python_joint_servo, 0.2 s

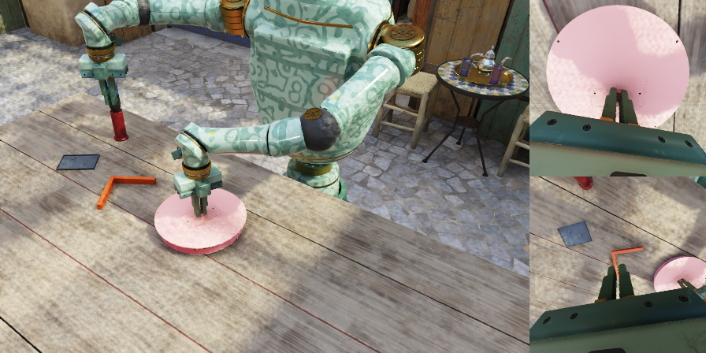R joints 81 74 -63 108 133 -126 40, 437 -406 252, 0 0 -100, -61 79 0, 7. L joints 82 -4 -99 66 105 -91 -16, 474 -71 51, 1 0 -100, -89 45 -1, 7. Torso joints 307. Base. Camera 1130 576 836, -66 -45 -60, -57 82 1
right.servo_j([1.417, 1.292, -1.104, 1.884, 2.321, -2.194, 0.692])
right.gripper.move(0.007)
left.servo_j([1.431, -0.075, -1.735, 1.160, 1.829, -1.584, -0.279])
left.gripper.move(0.007)
torso.move(0.307)
base.move(0.000, 0.000, 0.000)

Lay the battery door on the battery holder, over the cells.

right.gripper.move(0.008)
left.servo_j([1.428, -0.074, -1.736, 1.159, 1.827, -1.582, -0.281])
left.gripper.move(0.021)
